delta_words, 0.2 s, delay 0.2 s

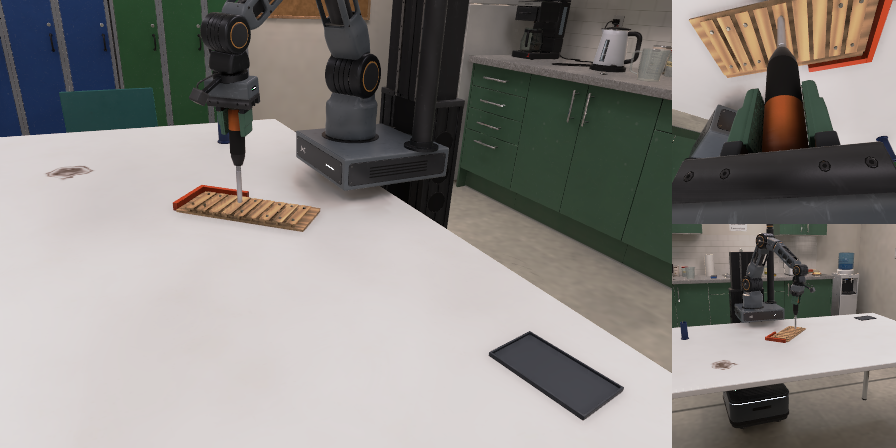R -199 256 1049, 4 99 13, -96 0 28, 33. Base. Camera 469, 1 41 91, 100 -3 0

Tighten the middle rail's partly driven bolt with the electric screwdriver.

R right 1 down 5 away 3 ccw 7 close 33 B500500500
